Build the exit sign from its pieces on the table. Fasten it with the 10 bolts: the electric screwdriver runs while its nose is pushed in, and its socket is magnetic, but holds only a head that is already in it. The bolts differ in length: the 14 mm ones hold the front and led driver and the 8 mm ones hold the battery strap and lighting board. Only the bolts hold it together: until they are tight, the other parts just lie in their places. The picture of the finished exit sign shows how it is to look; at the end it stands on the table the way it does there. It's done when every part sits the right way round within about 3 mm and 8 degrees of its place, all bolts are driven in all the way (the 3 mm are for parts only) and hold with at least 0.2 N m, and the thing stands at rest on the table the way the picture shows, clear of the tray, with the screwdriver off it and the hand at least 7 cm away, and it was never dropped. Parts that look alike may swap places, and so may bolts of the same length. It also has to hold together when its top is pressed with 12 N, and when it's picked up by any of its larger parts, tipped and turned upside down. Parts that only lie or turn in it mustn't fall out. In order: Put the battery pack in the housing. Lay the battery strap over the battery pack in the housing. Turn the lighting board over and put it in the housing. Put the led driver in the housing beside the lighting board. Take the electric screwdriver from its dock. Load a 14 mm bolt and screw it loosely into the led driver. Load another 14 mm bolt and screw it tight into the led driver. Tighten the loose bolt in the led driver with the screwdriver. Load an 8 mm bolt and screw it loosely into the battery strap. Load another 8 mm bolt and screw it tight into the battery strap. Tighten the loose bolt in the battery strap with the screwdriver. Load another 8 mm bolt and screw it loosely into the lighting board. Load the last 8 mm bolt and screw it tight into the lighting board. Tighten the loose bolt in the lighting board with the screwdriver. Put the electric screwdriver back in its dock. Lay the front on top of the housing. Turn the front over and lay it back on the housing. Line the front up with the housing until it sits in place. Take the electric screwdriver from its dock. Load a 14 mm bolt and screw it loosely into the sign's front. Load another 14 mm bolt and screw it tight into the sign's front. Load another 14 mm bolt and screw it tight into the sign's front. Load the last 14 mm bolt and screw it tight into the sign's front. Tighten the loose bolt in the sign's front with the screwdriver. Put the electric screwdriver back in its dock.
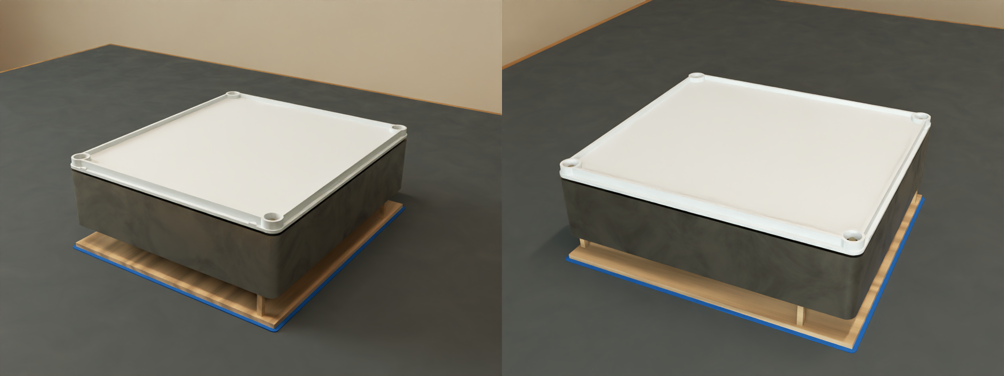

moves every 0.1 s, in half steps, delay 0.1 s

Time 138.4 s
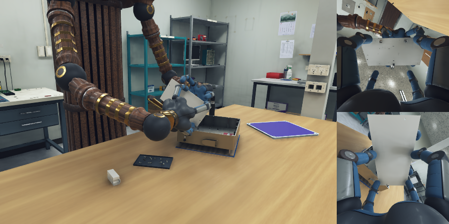C514 R523551471540500592588474461124t500429679i574503679m503572679r426497679e410521462 L522546485459500409524597489149t500584679i584500679m500415679r416500679e502538642

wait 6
L496500499
L495500495500500502500
L493500491
L492502487500500502500
L490502485
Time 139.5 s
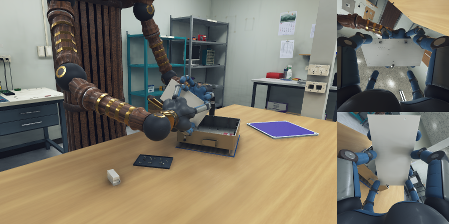C514 R523551471540500592588474461124t500429679i574503679m503572679r426497679e410521462 L522546484459499409523597489149t500584679i584500679m500415679r416500679e502539641

L490500487500500502500
L493500491
L495500495
L496498497
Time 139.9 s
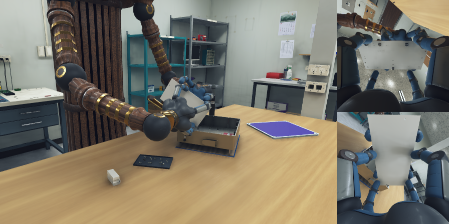C514 R523551471540500592588474461124t500429679i574503679m503572679r426497679e410521462 L520547481459499409522597489149t500584679i584500679m500415679r416500679e501540638

hold
L498498502
Lt500498500i498500500m500501500r502500500
Li495500500m500505500r505500500
hold
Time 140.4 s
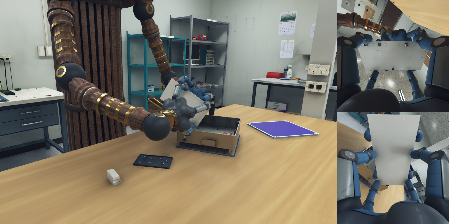C514 R522551471540500592588474461124t500429679i574503679m503572679r427497679e410521462 L520547481459499409522597489149t500584679i584500679m500416679r416500679e501540638

Li495500500m500505500r505500500
Lt500500501i495500500m500505500r501500500
Li495500500m500505500
Li495500500m500505500r499500500
Lt500500499i495500500m500505500
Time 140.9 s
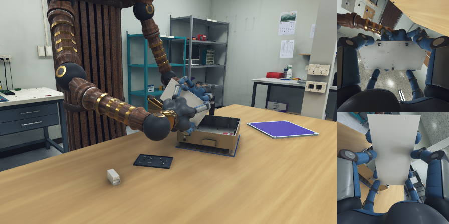C514 R522551471540500592589474461124t500429679i574504679m503572679r426497679e410521462 L520547481459499409522597489141t500584680i578500679m500423679r419500679e501540638

Li499500500m500505500
Lm500505500
Lt500494500i495499500r505500500
Lt500490500i488499500m500511499r512500500
Lt500486500i482499499m500517498r518500499
Lm501517499r515500500
hold
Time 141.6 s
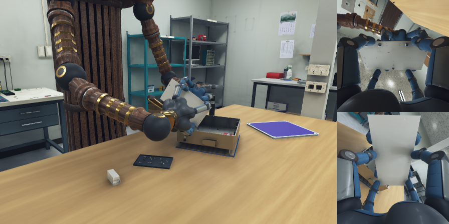C514 R523551471540500591588474461124t500429679i574504679m503572679r426497679e410521462 L520547481459499409522597489131t500576678i576502679m498426679r426500679e501540638

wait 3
Rt500508499i486496499m497488499r514503499
Rt500500501i495496500m497497500r505503500
Rt500488501i509496501m497510501r491503501
Rt500481500i516496500m497518500r483503500
Rt500480499i518496499m497520499r482503499
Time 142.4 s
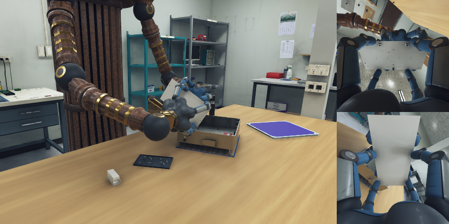C514 R522551471541500591588474461127t500427680i574503679m503573679r425498679e410521462 L520547481459499409522597489127t500575679i575503679m497428679r426499679e501540638

Rt500489499i513499499r485501499
Rt500497499i504500499m500504499r495500499
Rt500501500r501500500
Ri499500500
